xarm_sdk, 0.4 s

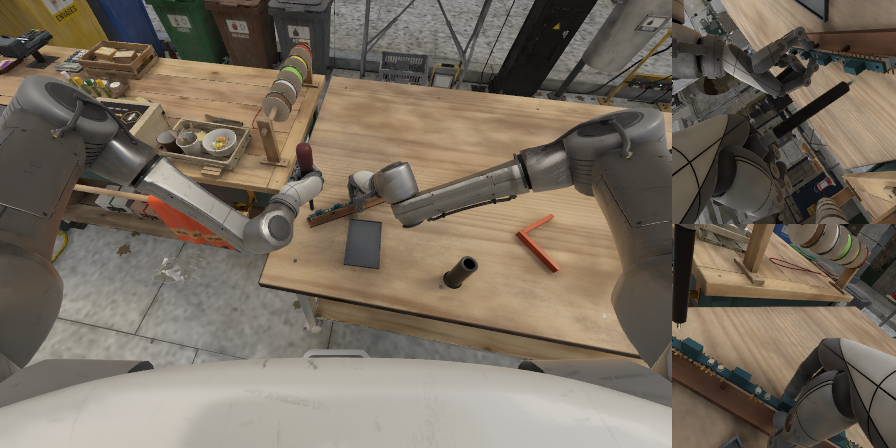R 604 -58 20, -4 10 -99, 93 37 0, 0, tips 18 40 122, 19 61 124, 7 47 72, -11 44 64. L 616 97 167, 94 33 -12, -32 94 7, 0, tips 23 -67 114, 22 -45 68, 5 -43 69, -11 -40 63. Base. Head 0 58. Camera 126 0 679, 53 0 -85, 0 -100 0
right.set_servo_cartesian([604.3, -57.8, 20.0, 180.0, -6.1, 112.0])
right.set_gripper_position(0)
right.move_thumb(18.0, 40.5, 121.8)
right.move_index(19.0, 60.6, 123.7)
right.move_middle(6.8, 47.2, 71.6)
right.move_ring(-10.9, 44.4, 63.8)
left.set_servo_cartesian([616.3, 97.2, 167.2, 150.2, 81.8, 169.2])
left.set_gripper_position(0)
left.move_thumb(23.1, -66.6, 113.8)
left.move_index(22.4, -45.1, 68.4)
left.move_middle(5.4, -43.1, 69.5)
left.move_ring(-10.6, -39.9, 63.4)
base.move(0.0, 0.0, 0.0)
head.move(0.0, 58.1)

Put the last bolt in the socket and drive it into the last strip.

right.set_servo_cartesian([589.6, -37.6, 21.5, 180.0, -6.1, 112.0])
right.set_gripper_position(3)
right.move_thumb(17.9, 46.0, 119.8)
right.move_index(19.9, 54.7, 121.0)
right.move_middle(6.9, 48.2, 67.7)
right.move_ring(-10.9, 45.4, 60.8)
left.set_servo_cartesian([608.1, 105.4, 167.7, 151.7, 81.5, 170.7])
left.move_thumb(24.0, -70.8, 111.1)
left.move_index(22.8, -46.2, 65.4)
left.move_middle(5.2, -50.1, 64.5)
left.move_ring(-11.5, -47.7, 58.2)
base.move(0.0, 0.2, 0.0)
